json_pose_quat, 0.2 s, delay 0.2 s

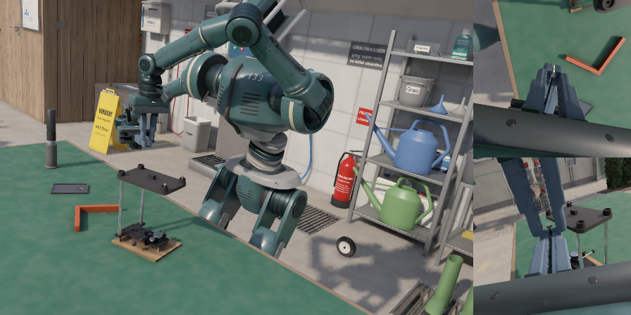R 358 -126 995, 26 97 0, 97 -26 0, 2. L 359 -125 1019, 1 1 -100, 96 -26 1, 16. Base. Camera 1056 824 1348, -73 -62 -30, -67 73 13
{"right": {"position": [0.358, -0.126, 0.995], "rotation": [0.431, -0.559, -0.430, -0.563], "gripper": 0.002}, "left": {"position": [0.359, -0.125, 1.019], "rotation": [0.000, -0.795, -0.607, -0.005], "gripper": 0.016}, "base": [0.000, 0.000, 0.000]}

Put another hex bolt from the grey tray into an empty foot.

{"right": {"position": [0.359, -0.126, 0.995], "gripper": 0.006}, "left": {"gripper": 0.000}}
